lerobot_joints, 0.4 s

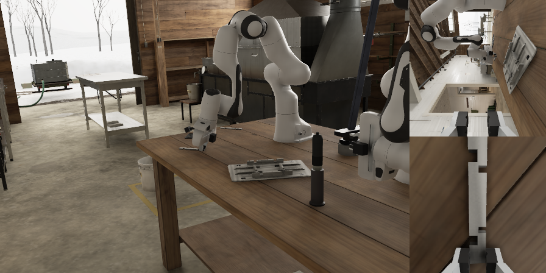R joints 11 29 -27 145 -52 -5 -89, 497 -452 16, 15 -20 -97, -78 -63 1, 16. L joints -43 15 7 150 55 98 103, 357 349 186, 0 -100 1, 0 -1 -100, 21. Camera 1281 1202 523, -42 -87 -24, -89 45 -6
{"right_j1.pos": 11.2, "right_j2.pos": 28.9, "right_j3.pos": -27.5, "right_j4.pos": 145.2, "right_j5.pos": -52.0, "right_j6.pos": -4.6, "right_j7.pos": -88.7, "right_grip.pos": 21, "left_j1.pos": -42.7, "left_j2.pos": 14.7, "left_j3.pos": 7.1, "left_j4.pos": 150.3, "left_j5.pos": 55.0, "left_j6.pos": 97.5, "left_j7.pos": 103.2, "left_grip.pos": 26}

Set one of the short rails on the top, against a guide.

{"right_j1.pos": 10.5, "right_j2.pos": 27.7, "right_j3.pos": -26.8, "right_j4.pos": 145.6, "right_j5.pos": -52.0, "right_j6.pos": -3.7, "right_j7.pos": -89.2, "right_grip.pos": 0, "left_j1.pos": -42.7, "left_j2.pos": 13.2, "left_j3.pos": 7.4, "left_j4.pos": 150.4, "left_j5.pos": 55.2, "left_j6.pos": 97.8, "left_j7.pos": 100.7, "left_grip.pos": 31}
